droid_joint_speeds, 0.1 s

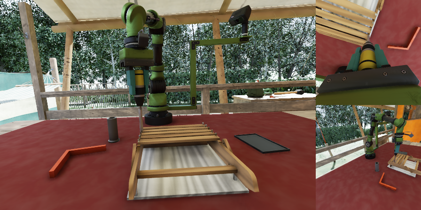R joints -19 15 -29 95 -17 85 110, 399 -40 218, -1 0 -100, 55 -84 0, 34. Camera 864 39 243, -99 -4 -16, -4 100 -5

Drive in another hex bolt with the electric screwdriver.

[0.00, 0.01, 0.00, 0.02, 0.02, -0.03, 0.01, 0.75]
